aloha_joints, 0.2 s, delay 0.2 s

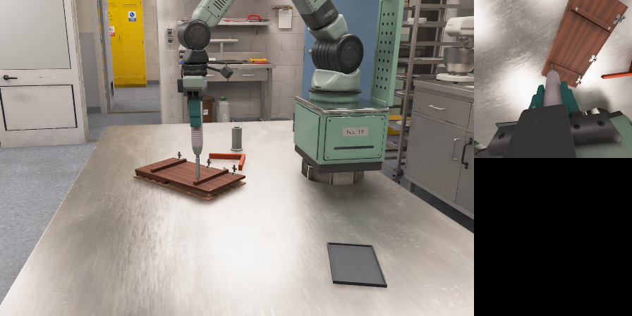R joints -19 33 -5 109 4 39 25, 439 93 210, -1 0 -100, -23 -97 0, 32. Camera 513 1210 443, -16 -94 -29, -99 16 0
[-0.337, 0.576, -0.083, 1.907, 0.076, 0.674, 0.441, 0.34]

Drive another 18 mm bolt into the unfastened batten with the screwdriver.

[-0.338, 0.579, -0.083, 1.913, 0.076, 0.660, 0.442, 0.00]
